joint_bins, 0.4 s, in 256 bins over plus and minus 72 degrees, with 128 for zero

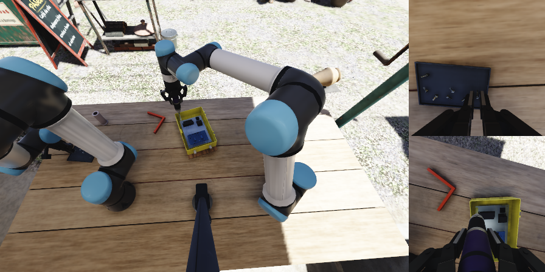R joints 40 26 75 101 90 26, 489 111 230, 0 1 -100, 23 -97 -1, 44. L joints -70 5 134 139 90 107, 320 743 49, 0 -1 -100, 5 100 -1, 10. Camera -94 -4 847, 50 -3 -87, -6 -100 0

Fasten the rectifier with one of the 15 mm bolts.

128 128 128 128 128 128 104 128 128 128 129 128 128 30
